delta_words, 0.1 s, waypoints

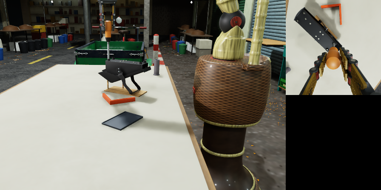R -183 49 1283, -1 100 0, -93 -1 -38, 36. Base. Camera 400, 0 31 95, 100 -1 0

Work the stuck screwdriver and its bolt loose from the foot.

R right 2 down 3 tipright 1 close 16 B500499500
